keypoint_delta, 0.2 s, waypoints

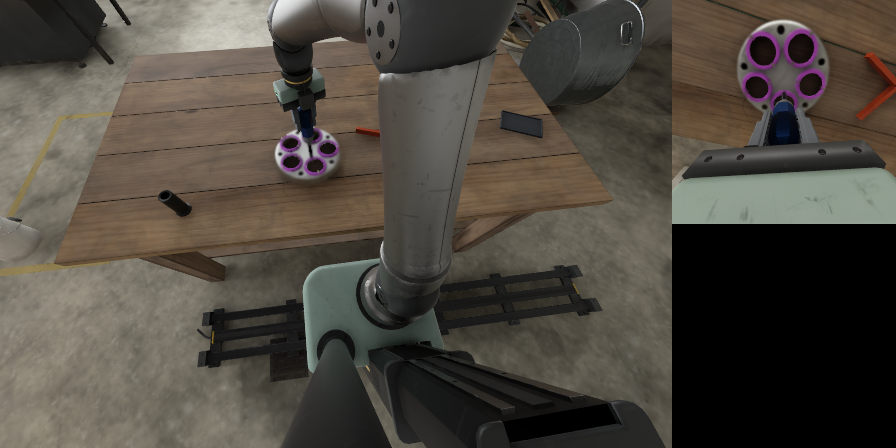R -84 452 503, 1 100 1, 89 -1 46, 33. Base. Camera 631, 0 91 40, 100 0 0

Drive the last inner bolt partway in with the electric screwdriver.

R500503500509500503491500494 B500500500
